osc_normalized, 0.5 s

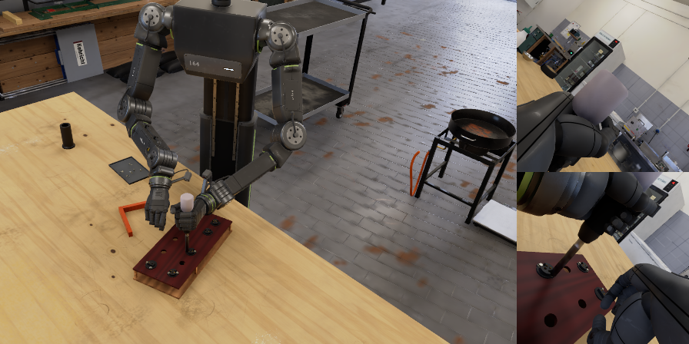R 580 -2 849, 25 6 -97, 93 26 26, 3, tips 15 29 90, 15 51 92, 6 37 62, -8 34 55, -18 33 50. L 636 39 955, 54 -84 7, -83 -54 -12, 0, tips 30 -53 87, 17 -30 59, 4 -29 59, -8 -25 55, -18 -25 53. Base. Camera 1541 431 1787, -81 -14 -57, -22 97 8

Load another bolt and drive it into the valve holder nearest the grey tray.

[-0.003, 0.001, 0.002, 0.000, 0.000, 0.000, 0.95, 0.000, 0.000, 0.000, 0.000, 0.000, 0.000, 0.000, 0.000, 0.000, 0.000, 0.000, 0.000, 0.000, 0.000, 0.000, -0.002, 0.002, 0.005, 0.000, 0.000, 0.000, 1.00, 0.000, 0.000, 0.000, 0.000, 0.000, 0.000, 0.000, 0.000, 0.000, 0.000, 0.000, 0.000, 0.007, -0.003, -0.006, 0.000, 0.000, 0.000]
